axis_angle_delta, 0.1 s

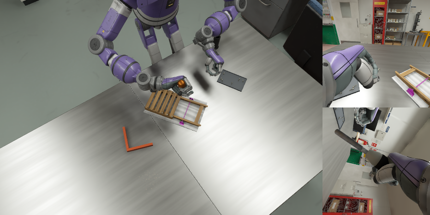R 547 -232 237, 97 17 -17, -11 95 29, 0, tips 36 63 103, 20 36 70, 5 35 69, -9 32 63. L 455 -19 108, 43 -50 -75, -89 -38 -26, 0, tips 17 -41 106, 19 -53 109, 6 -45 63, -11 -43 56. Base. Camera 899 -590 1100, -39 22 -89, 55 84 -3

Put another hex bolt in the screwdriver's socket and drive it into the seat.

right position: -0.6 2.3 1.3; rotation: 0.84 -0.38 -0.39 8.7; thumb: -0.1 0.2 -0.1; index: 0.1 0.9 -1.4; middle: 0.0 1.0 -1.2; ring: -0.1 1.2 -0.9
left position: 0.4 -3.2 -0.3; rotation: -0.81 -0.14 -0.57 15.6; thumb: 0.1 -0.6 -0.4; index: 0.1 0.5 -0.3; middle: 0.0 0.0 0.1; ring: 0.0 0.0 0.0
